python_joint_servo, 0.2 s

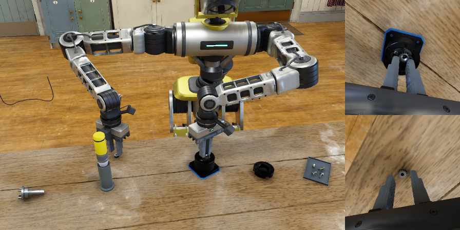R joints 92 88 -114 123 -102 72 -109, 308 -371 792, 0 0 -100, 56 83 0, 27. L joints 93 3 -104 92 -89 76 122, 377 -59 833, 1 1 -100, 54 -84 0, 13. Torso joints 349. Base. Camera 1177 -194 1535, -82 3 -57, 3 100 0
right.servo_j([1.603, 1.537, -1.987, 2.150, -1.787, 1.249, -1.898])
right.gripper.move(0.027)
left.servo_j([1.620, 0.046, -1.822, 1.606, -1.546, 1.333, 2.124])
left.gripper.move(0.013)
torso.move(0.349)
base.move(0.000, 0.000, 0.000)

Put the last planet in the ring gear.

left.servo_j([1.613, 0.045, -1.828, 1.608, -1.554, 1.326, 2.129])
left.gripper.move(0.008)
